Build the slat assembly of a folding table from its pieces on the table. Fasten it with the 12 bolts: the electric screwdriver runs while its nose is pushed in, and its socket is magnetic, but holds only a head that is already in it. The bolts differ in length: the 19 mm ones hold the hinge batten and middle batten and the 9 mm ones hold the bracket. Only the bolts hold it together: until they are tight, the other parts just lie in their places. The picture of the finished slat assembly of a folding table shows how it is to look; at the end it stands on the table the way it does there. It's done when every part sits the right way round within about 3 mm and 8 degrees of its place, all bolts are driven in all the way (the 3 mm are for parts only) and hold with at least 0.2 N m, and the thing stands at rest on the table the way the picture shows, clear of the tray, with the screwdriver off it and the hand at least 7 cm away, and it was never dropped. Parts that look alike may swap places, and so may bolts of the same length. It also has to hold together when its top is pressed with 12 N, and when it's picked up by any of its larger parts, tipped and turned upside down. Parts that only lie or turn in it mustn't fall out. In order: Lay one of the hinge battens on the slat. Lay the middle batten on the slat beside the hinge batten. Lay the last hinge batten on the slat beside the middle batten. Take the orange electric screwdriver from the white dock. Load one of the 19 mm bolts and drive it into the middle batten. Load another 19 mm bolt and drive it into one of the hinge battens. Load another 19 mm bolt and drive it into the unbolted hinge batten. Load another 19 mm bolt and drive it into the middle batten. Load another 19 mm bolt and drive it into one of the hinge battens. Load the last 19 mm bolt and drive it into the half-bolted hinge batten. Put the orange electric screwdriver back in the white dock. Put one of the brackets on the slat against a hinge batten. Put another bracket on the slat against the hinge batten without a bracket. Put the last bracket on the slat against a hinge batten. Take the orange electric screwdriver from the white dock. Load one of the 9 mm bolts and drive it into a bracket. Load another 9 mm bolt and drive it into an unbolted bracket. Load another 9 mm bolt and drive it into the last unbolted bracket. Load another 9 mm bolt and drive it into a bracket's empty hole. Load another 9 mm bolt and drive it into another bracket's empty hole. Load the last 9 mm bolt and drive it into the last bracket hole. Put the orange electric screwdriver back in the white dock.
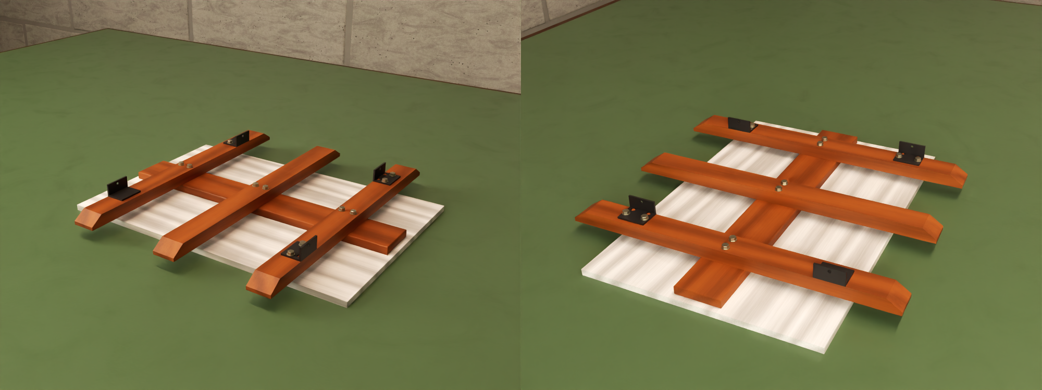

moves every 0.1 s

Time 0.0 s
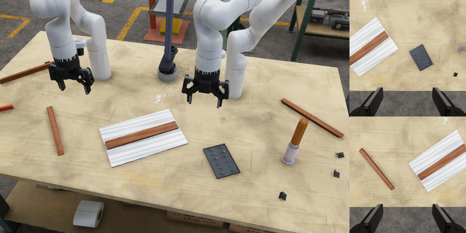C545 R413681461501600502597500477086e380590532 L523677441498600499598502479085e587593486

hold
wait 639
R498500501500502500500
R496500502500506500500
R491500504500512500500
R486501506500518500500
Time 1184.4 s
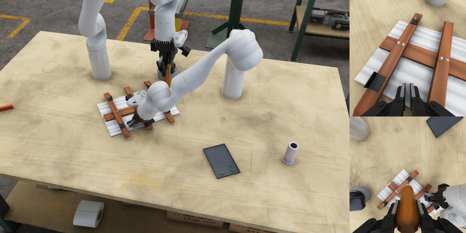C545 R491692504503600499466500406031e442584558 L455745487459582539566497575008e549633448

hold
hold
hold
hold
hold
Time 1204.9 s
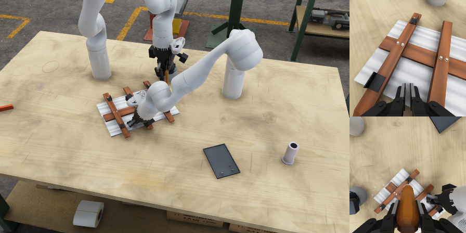C545 R489700504503600499466500406031e443584557 L455745487459582539566497575008e549633448

hold
hold
hold
hold
hold
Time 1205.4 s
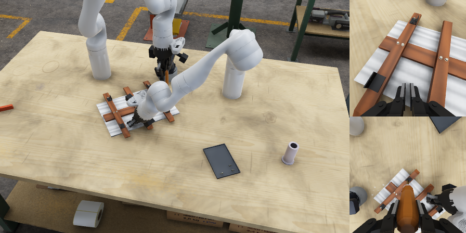C545 R489700504503600499466500406031e443584557 L455745487459582539566497575008e549633448

hold
hold
hold
hold
hold
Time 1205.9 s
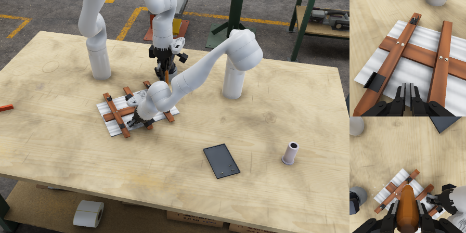C545 R489700504503600499466500406031e443584557 L455745487459582539566497575008e549633448

hold
hold
hold
hold
hold
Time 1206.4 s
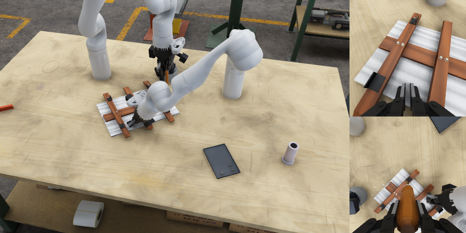C545 R489700504503600499466500406031e443584557 L455745487459582539566497575008e549633448

hold
hold
hold
hold
hold
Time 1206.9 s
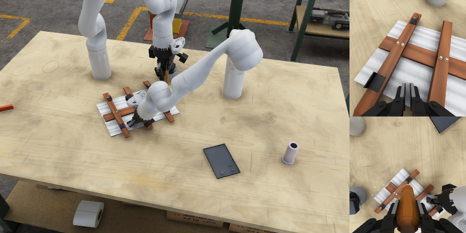C545 R489700504503600499466500406031e443584557 L455745487459582539566497575008e549633448

hold
hold
hold
hold
hold
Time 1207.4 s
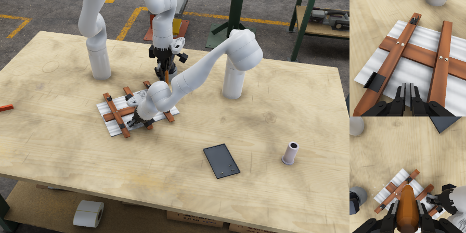C545 R489700504503600499466500406031e443584557 L455745487459582539566497575008e549633448

hold
hold
hold
hold
hold
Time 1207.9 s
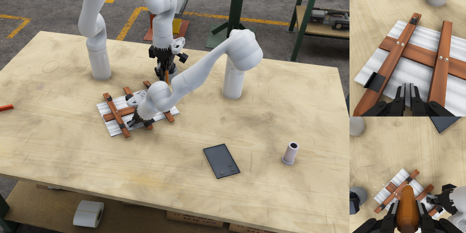C545 R489700504503600499466500406031e443584557 L455745487459582539566497575008e549633448

hold
hold
hold
hold
hold
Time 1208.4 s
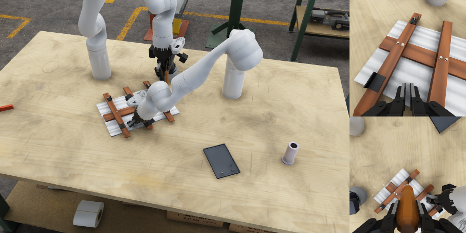C545 R489700504503600499466500406031e443584557 L455745487459582539566497575008e549633448

hold
hold
hold
hold
hold
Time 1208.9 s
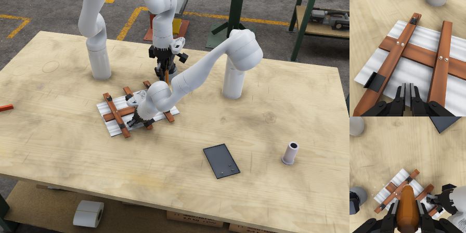C545 R489700504503600499466500406031e443584557 L455745487459582539566497575008e549633448

hold
hold
hold
hold
hold
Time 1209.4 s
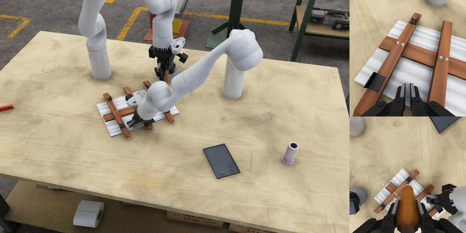C545 R489700504503600499466500406031e443584557 L455745487459582539566497575008e549633448

hold
hold
hold
hold
hold
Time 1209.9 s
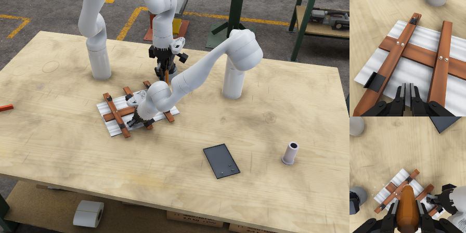C545 R489700504503600499466500406031e443584557 L455745487459582539566497575008e549633448

hold
hold
hold
hold
hold
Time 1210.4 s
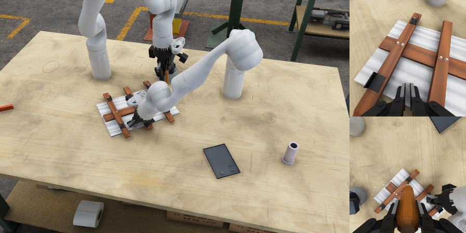C545 R489700504503600499466500406031e443584557 L455745487459582539566497575008e549633448

hold
hold
hold
hold
hold
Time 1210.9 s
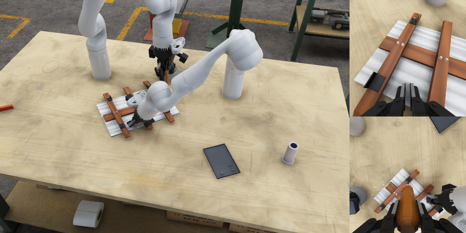C545 R489700504503600499466500406031e443584557 L455745487459582539566497575008e549633448

hold
hold
hold
hold
hold
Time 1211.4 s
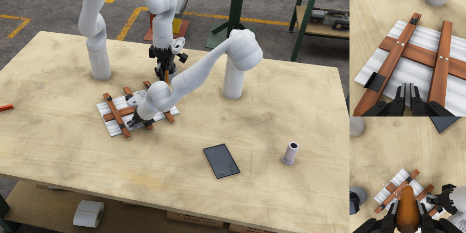C545 R489700504503600499466500406031e443584557 L455745487459582539566497575008e549633448

hold
hold
R500502500
R500499500
R500496500
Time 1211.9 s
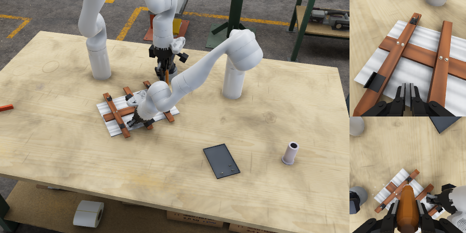C545 R489700504503600499466500406031e443584557 L455745487459582539566497575008e549633448

R499492500
R500485499
R501481499
R500487500
R500492500
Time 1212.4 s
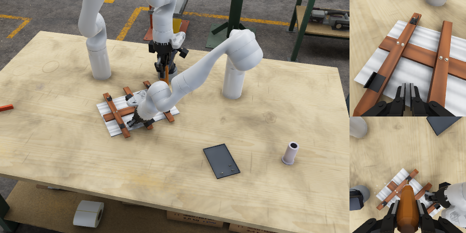C545 R489694504503600499466500406031e441583558 L455745487459582539566497575008e549633448

hold
hold
hold
hold
hold
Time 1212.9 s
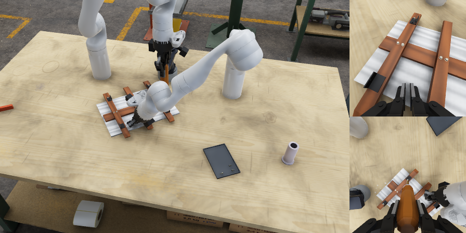C545 R489693504503600499466500406031e440583558 L455745487459582539566497575008e549633448

hold
hold
hold
hold
hold
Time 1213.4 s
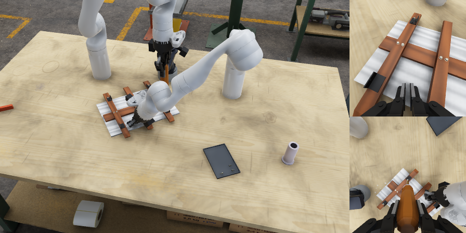C545 R489693504503600499466500406031e440583558 L455745487459582539566497575008e549633448

hold
hold
hold
hold
hold
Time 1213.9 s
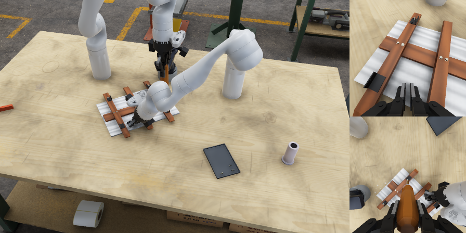C545 R489693504503600499466500406031e440583558 L455745487459582539566497575008e549633448

hold
hold
hold
hold
hold
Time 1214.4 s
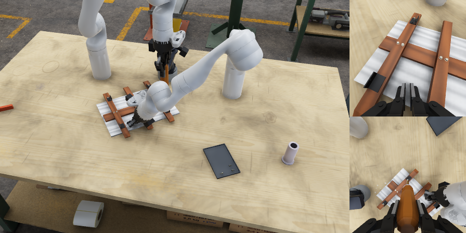C545 R489693504503600499466500406031e440583558 L455745487459582539566497575008e549633448

hold
hold
hold
hold
hold
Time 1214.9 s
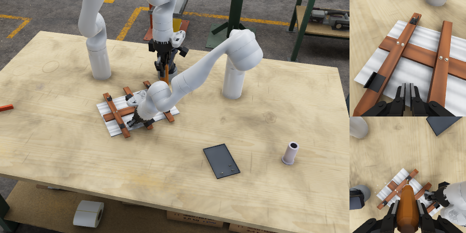C545 R489693504503600499466500406031e440583558 L455745487459582539566497575008e549633448

hold
hold
hold
hold
hold
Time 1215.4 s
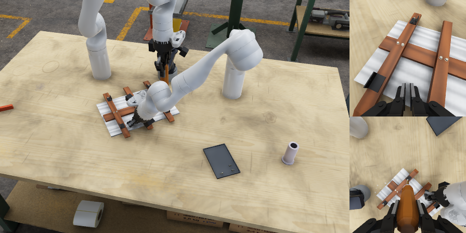C545 R489693504503600499466500406031e440583558 L455745487459582539566497575008e549633448

hold
hold
hold
hold
hold
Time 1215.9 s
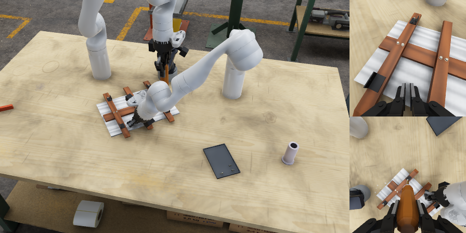C545 R489693504503600499466500406031e440583558 L455745487459582539566497575008e549633448

hold
hold
hold
hold
hold
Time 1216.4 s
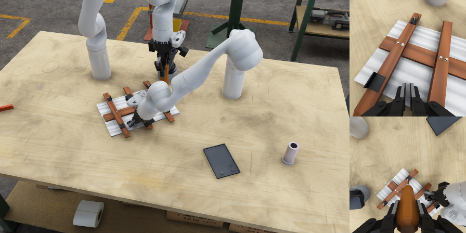C545 R489693504503600499466500406031e440583558 L455745487459582539566497575008e549633448

hold
hold
hold
hold
hold
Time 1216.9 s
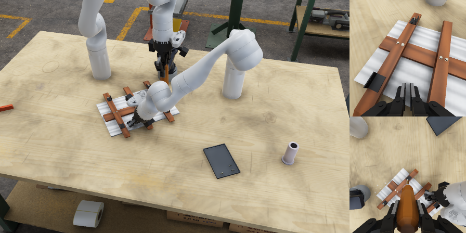C545 R489693504503600499466500406031e440583558 L455745487459582539566497575008e549633448

hold
hold
hold
hold
hold
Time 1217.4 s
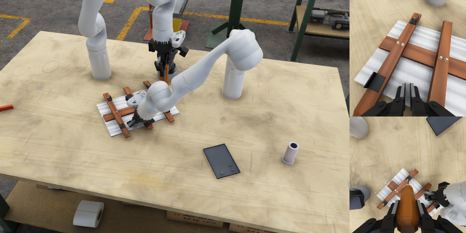C545 R489693504503600499466500406031e440583558 L455745487459582539566497575008e549633448

hold
hold
hold
hold
hold
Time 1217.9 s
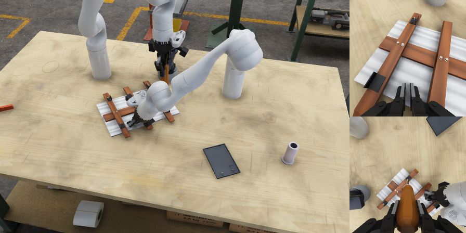C545 R489693504503600499466500406031e440583558 L455745487459582539566497575008e549633448

hold
hold
hold
hold
hold
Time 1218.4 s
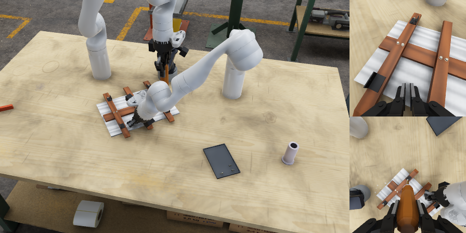C545 R489693504503600499466500406031e440583558 L455745487459582539566497575008e549633448

hold
hold
hold
hold
hold
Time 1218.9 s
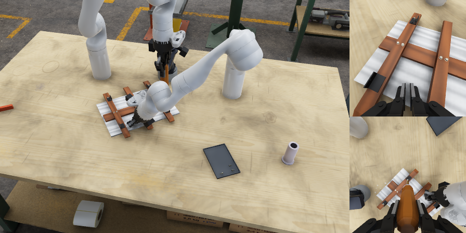C545 R489693504503600499466500406031e440583558 L455745487459582539566497575008e549633448

hold
hold
hold
hold
hold
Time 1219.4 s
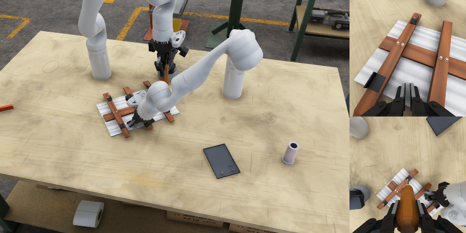C545 R489693504503600499466500406031e440583558 L455745487459582539566497575008e549633448

hold
hold
hold
hold
hold
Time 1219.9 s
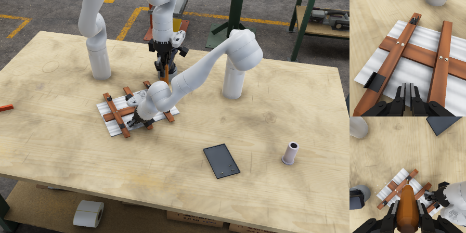C545 R489693504503600499466500406031e440583558 L455745487459582539566497575008e549633448

hold
hold
hold
hold
hold
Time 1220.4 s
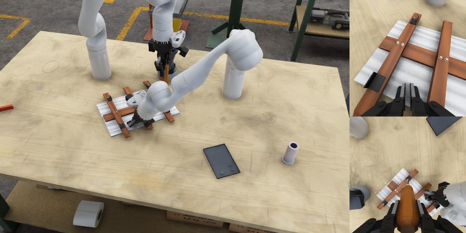C545 R489693504503600499466500406031e440583558 L455745487459582539566497575008e549633448

hold
hold
hold
hold
hold
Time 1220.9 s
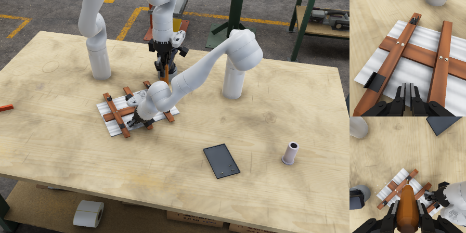C545 R489693504503600499466500406031e440583558 L455745487459582539566497575008e549633448

hold
hold
hold
hold
hold
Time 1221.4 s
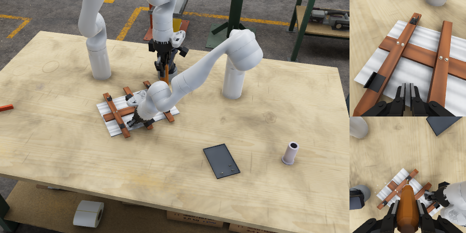C545 R489693504503600499466500406031e440583558 L455745487459582539566497575008e549633448

hold
hold
hold
hold
hold
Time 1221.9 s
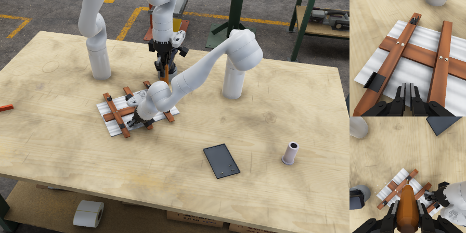C545 R489693504503600499466500406031e440583558 L455745487459582539566497575008e549633448

hold
hold
hold
hold
hold
